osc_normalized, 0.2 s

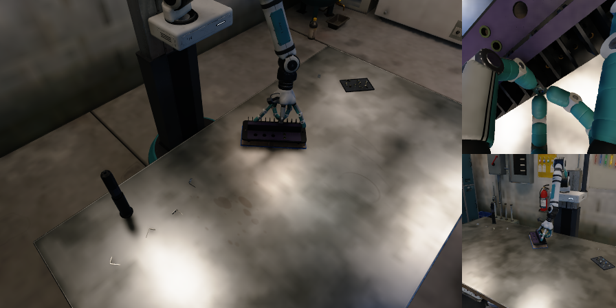R 599 61 54, 18 -26 -95, -57 76 -31, 18, tips 0 -16 132, 106 -35 135, 10 14 132, -10 15 132, -97 -32 141. Base. Camera 1129 -772 973, -46 46 -76, 71 70 -1

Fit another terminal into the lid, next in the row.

[0.010, -0.001, 0.000, 0.002, -0.010, 0.125, 0.97, 0.000, 0.000, 0.000, 0.000, 0.000, 0.000, 0.000, 0.000, 0.000, 0.000, 0.000, 0.000, 0.000, 0.000, 0.000, 0.000, 0.000, 0.000]
